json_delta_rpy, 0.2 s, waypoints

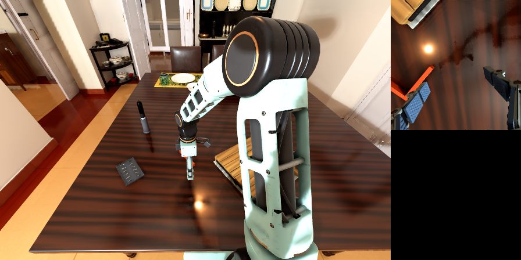R 434 158 94, 0 -1 -100, -100 -8 0, 114. Base. Camera 4 134 689, 76 -1 -66, -1 -100 0

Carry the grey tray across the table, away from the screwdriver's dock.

{"arm": {"position": {"x": 6.3, "y": 53.0, "z": 0.0}, "rotation": {"roll": 0.5, "pitch": 0.0, "yaw": -9.0}}}
